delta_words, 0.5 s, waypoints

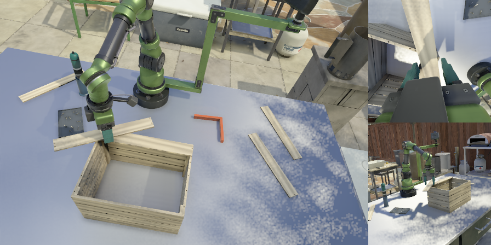R -172 636 460, -1 100 0, -38 0 92, 58. Camera 840, 9 77 63, 99 -12 0

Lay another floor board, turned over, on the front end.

R right 17 up 23 away 3 tipleft 8
